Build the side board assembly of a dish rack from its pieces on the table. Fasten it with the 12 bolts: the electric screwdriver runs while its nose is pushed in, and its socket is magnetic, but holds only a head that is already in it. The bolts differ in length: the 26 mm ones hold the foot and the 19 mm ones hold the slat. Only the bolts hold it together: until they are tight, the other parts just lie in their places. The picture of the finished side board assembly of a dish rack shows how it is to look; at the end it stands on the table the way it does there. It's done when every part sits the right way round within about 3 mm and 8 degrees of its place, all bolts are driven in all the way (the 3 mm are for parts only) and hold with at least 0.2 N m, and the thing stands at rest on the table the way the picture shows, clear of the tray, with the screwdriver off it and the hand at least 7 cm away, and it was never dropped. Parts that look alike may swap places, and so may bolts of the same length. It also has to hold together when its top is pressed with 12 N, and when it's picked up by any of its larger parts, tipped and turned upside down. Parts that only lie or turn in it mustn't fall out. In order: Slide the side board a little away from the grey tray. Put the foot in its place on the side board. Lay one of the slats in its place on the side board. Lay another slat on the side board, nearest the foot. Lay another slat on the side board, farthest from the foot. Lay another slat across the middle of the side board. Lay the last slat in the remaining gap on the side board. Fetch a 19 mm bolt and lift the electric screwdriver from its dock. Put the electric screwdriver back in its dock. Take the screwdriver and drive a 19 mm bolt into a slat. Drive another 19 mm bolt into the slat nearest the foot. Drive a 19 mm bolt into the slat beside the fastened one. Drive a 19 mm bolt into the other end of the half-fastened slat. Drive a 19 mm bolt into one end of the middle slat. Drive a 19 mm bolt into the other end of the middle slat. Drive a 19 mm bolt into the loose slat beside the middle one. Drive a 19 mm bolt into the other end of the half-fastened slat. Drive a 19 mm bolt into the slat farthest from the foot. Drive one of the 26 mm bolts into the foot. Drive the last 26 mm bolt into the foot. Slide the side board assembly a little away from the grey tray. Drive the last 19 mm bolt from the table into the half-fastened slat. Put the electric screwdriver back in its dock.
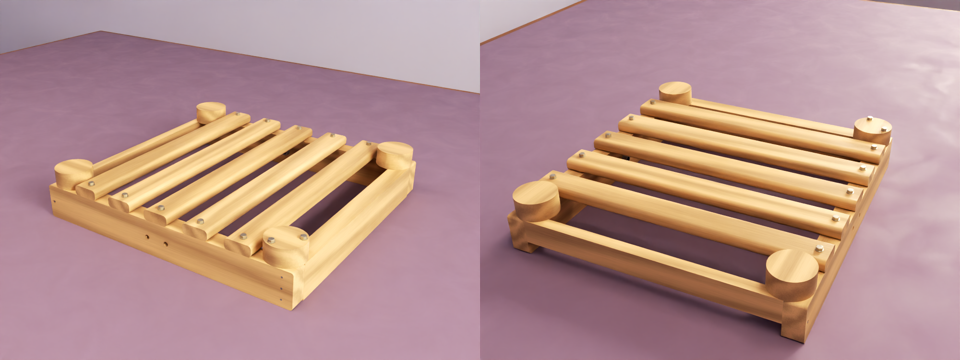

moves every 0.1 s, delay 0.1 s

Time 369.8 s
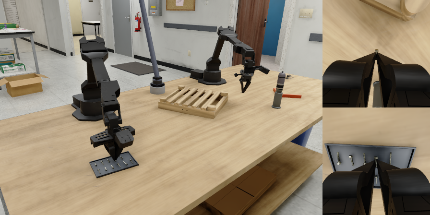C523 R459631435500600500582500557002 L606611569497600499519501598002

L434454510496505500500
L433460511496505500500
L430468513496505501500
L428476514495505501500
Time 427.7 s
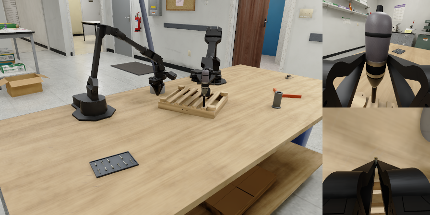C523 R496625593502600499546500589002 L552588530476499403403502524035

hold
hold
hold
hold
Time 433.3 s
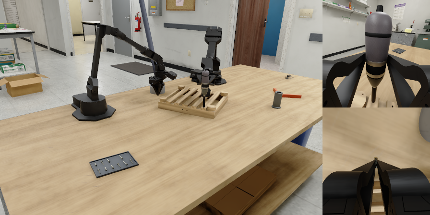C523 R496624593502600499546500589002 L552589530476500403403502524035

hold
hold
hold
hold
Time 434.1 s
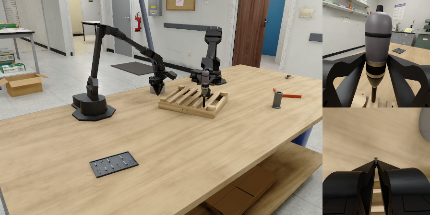C523 R496624593503600499546500589002 L552589530476500403403502524035

hold
hold
hold
hold
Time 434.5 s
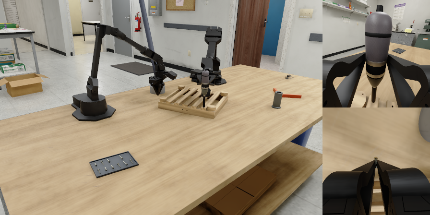C523 R496624593503600499546500589002 L552589530476500403403502524035

hold
hold
hold
hold
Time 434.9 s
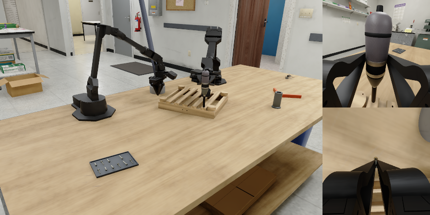C523 R496624593503600499546500589002 L552589530476500403403502524035

hold
hold
hold
hold
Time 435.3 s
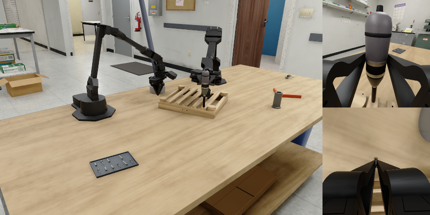C523 R496624593503600499546500589002 L552589530476500403403502524035

L501508500
R505486503 L500499500500500500500
L500488500497500501500
L502486500497499503500
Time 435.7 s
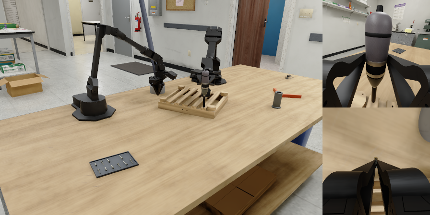C523 R496624593503600499546500589002 L552589530476500403403502524035

L505486500497498505500
L510487498499498509500
L514488496500498514500
R505486503502500496500 L519488494502498518500
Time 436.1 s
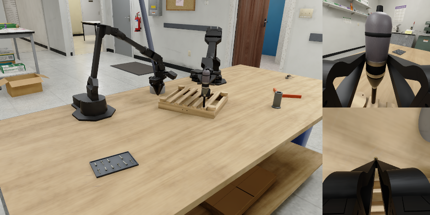C523 R496624593503600499546500589002 L554588530477498403403497523035

R506485503 L521488493503498520500
R507484504505502496500 L522489493503499521500
R510481507508505496500 L522489492504499522500
R514476511515511497500 L520476493501500521500
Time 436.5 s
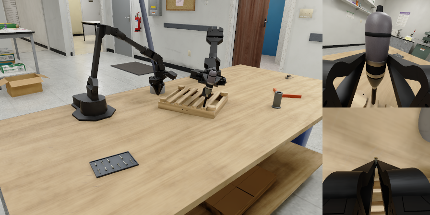C523 R496624593502600500547499588002 L560589529479499402405477521035

R519470515521516497500 L517459495498500518500
R527462517527521496500 L511447497495500512500
R534455518530525496500 L506437499492500506500
R541449517532527495500 L507428502490499502500
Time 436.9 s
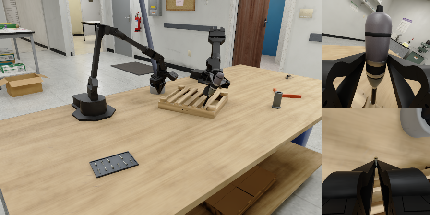C523 R500620596502598519562484577002 L565589527479501402410460519035

R546445516533527494500 L508421505489498500500
R550448511532528495500 L511419508489498497500
R554454505531529496500 L514419510489497495500
R559457498530530496500 L517418513489496493500
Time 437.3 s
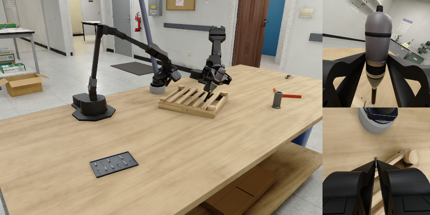C523 R513609600514585550582462542002 L567580528481500402409463518035

R562462491529531496500 L520416516489495492500
R564466484528532496500 L522410519489495491500
R566467477528532496500 L524405522488495490500
R567467470527533496500 L526400524488494488500
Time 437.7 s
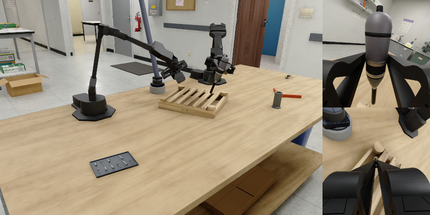C523 R529601598532570564589454506002 L571568530484498401405472516035

R568467463526532496500 L527399526489494487500
R567468458525532496500 L527401527490494486500
R565468453525531496500 L526403526490494486500
R561468450524530496500 L523412524490495488500
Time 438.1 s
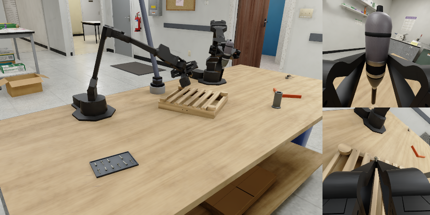C523 R548594587556551565582456463002 L578551535489498401401489511035

R556469447524529496500 L519426521491496491500
R552469443524528496500 L514450514493497494500
R549471440524527495500 L509470509494498497500
R547472437523527495500 L505482505495499499500
